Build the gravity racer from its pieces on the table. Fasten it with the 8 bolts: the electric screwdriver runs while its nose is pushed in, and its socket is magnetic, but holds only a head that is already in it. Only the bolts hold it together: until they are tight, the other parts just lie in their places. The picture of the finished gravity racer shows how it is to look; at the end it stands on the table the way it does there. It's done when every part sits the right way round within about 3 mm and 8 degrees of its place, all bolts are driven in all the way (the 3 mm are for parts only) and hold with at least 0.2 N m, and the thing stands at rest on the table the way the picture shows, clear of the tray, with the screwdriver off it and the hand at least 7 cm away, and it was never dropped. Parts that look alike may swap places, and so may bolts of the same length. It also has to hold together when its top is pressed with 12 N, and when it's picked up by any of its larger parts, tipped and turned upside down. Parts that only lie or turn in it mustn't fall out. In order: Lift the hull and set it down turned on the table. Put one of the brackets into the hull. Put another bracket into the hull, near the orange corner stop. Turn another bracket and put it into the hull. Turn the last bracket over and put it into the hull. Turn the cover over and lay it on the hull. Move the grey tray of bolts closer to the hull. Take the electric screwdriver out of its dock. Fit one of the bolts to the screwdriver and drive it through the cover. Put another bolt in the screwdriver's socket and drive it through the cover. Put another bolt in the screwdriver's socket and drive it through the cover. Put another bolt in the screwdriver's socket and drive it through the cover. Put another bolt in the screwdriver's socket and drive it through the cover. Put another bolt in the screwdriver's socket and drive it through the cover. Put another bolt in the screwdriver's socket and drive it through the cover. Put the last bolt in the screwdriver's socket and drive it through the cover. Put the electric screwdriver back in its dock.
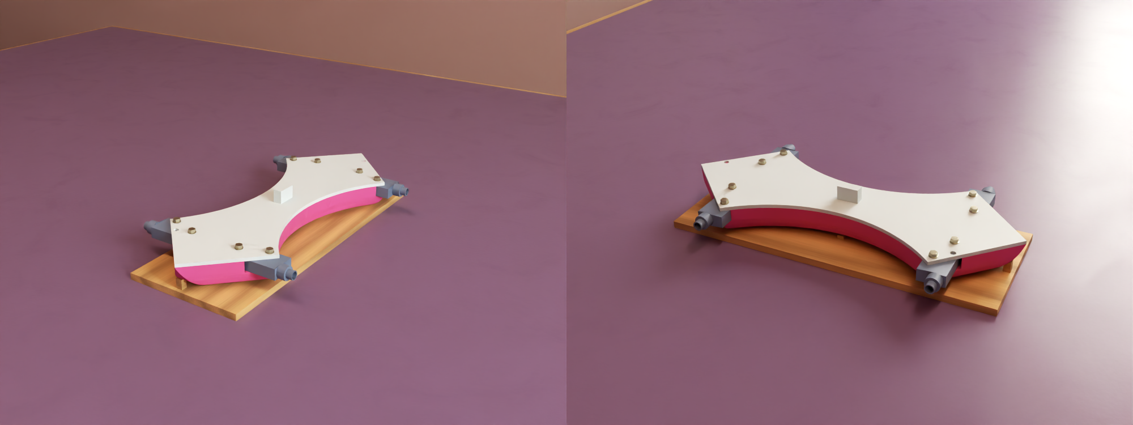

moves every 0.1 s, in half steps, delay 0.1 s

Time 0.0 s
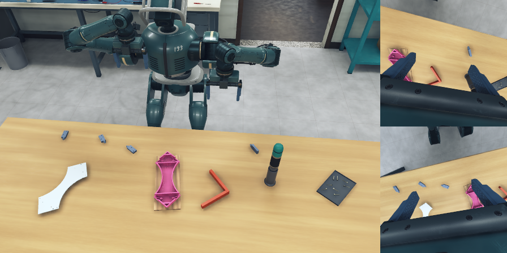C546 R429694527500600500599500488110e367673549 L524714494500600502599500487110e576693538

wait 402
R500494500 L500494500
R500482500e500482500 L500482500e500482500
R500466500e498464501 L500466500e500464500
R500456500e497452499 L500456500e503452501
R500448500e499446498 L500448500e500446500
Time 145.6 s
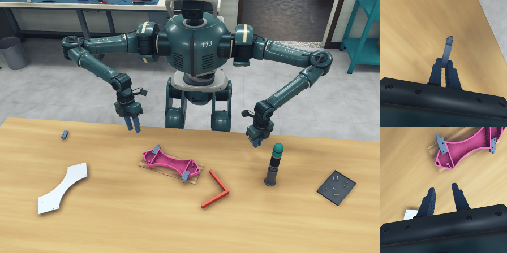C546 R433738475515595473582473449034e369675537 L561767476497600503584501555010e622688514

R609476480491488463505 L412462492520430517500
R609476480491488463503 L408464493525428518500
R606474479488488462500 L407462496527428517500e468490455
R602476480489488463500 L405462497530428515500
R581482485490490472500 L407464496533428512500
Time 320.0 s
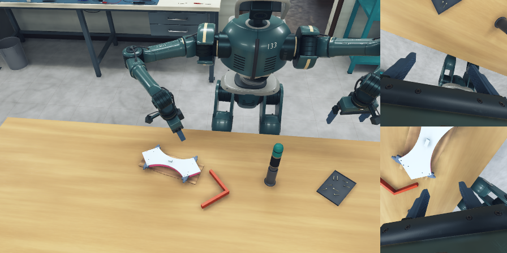C546 R479743472525596510461500592062e430687534 L633709453499597526400500496110e678662498

B500515500
B500513500
B500511500
B500509500
B500507500
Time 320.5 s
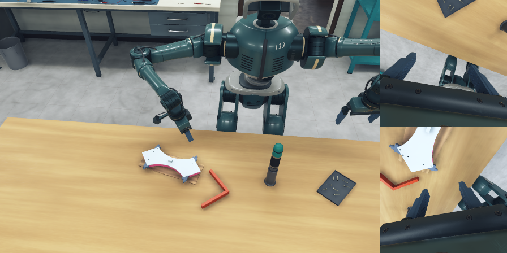C546 R487743471525596510461500592062e439687533 L640709452499597526400500496110e686662497

B500505500
hold
hold
hold
hold
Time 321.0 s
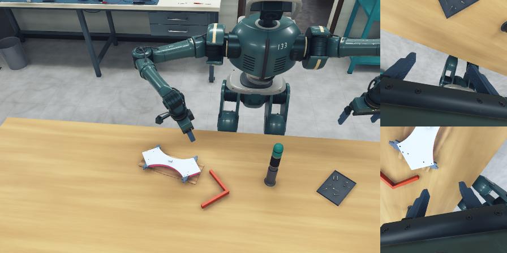C546 R488743471525596510461500592062e441687532 L642708452499597526400500496110e688662497

hold
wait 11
L498510496498504501500
L497524488496510502500
L495548478493520505500
L490572467492530506500
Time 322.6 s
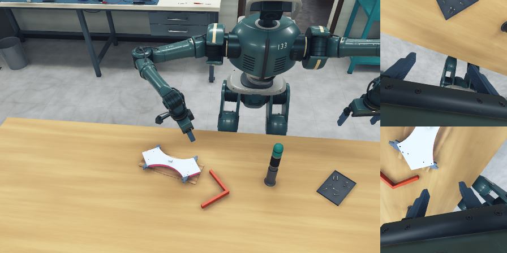C546 R488743471525596510461500592062e441687532 L641711451499597524400499499110e688662496

L491588463490536507500
L490592461488538507500
L492592460486538508500e491524480
L494590459485538506500
L493590457484540504500
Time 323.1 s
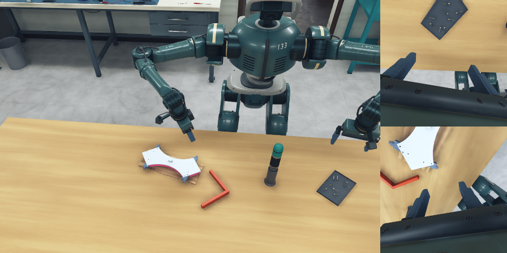C546 R488743470525596510461500592062e441687532 L639734441499599515405494532110e686669490

L493594457486540504500
L493592457486540504500
L491592458486538502500
L490574467489530500500
L494552476494522501500e481516482
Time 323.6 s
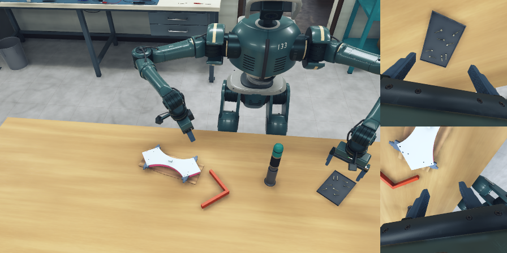C546 R488743471525596510461500592062e441687532 L637759430499600503424497565110e680679483

L498528486494512501500
L498510494
hold
L500500500500500500500
hold
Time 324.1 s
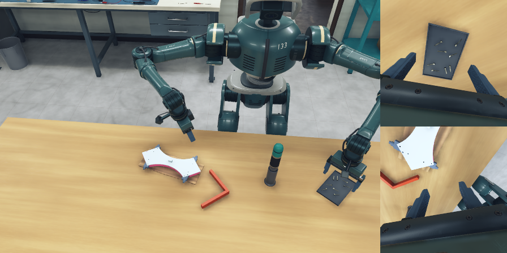C546 R488743471525596510461500592062e441687532 L636767427499600499432500573110e678681480

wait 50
L500504500
L503512501
L506526504
L509544507
L510552509
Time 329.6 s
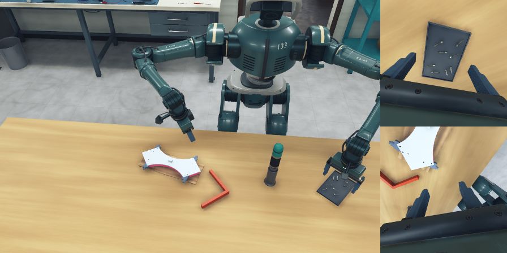C546 R488743471525596510461500592062e441687532 L637771427499600499432500573110e678682480

L507546506
L503536503
L501524502
L500512500
hold
